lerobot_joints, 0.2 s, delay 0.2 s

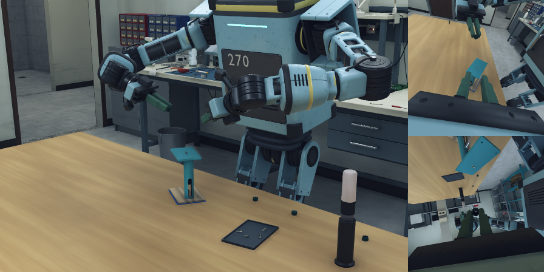R joints 71 43 -70 97 129 -62 -73, 412 -62 291, -27 86 -43, -95 -30 0, 14. L joints 76 56 -77 101 -46 58 -75, 419 139 288, -14 -86 -49, -99 16 0, 23. Torso joints 511. Base. Camera 1469 1200 650, -67 -69 -27, -72 70 -1
{"right_j1.pos": 70.8, "right_j2.pos": 42.7, "right_j3.pos": -69.7, "right_j4.pos": 96.6, "right_j5.pos": 129.2, "right_j6.pos": -62.2, "right_j7.pos": -72.7, "right_grip.pos": 13, "left_j1.pos": 76.3, "left_j2.pos": 55.7, "left_j3.pos": -77.3, "left_j4.pos": 100.9, "left_j5.pos": -46.4, "left_j6.pos": 58.0, "left_j7.pos": -74.9, "left_grip.pos": 21, "t1.pos": 510.9, "forward.pos": 0.0, "left.pos": 0.0, "turn_left.pos": 0.0}

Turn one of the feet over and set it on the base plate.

{"right_j1.pos": 81.0, "right_j2.pos": 38.5, "right_j3.pos": -78.0, "right_j4.pos": 98.2, "right_j5.pos": 116.0, "right_j6.pos": -73.8, "right_j7.pos": -68.3, "right_grip.pos": 0, "left_j1.pos": 87.1, "left_j2.pos": 57.5, "left_j3.pos": -84.2, "left_j4.pos": 105.5, "left_j5.pos": -65.5, "left_j6.pos": 71.6, "left_j7.pos": -66.4, "left_grip.pos": 21, "t1.pos": 511.5, "forward.pos": -0.1, "left.pos": 0.1, "turn_left.pos": 0.0}
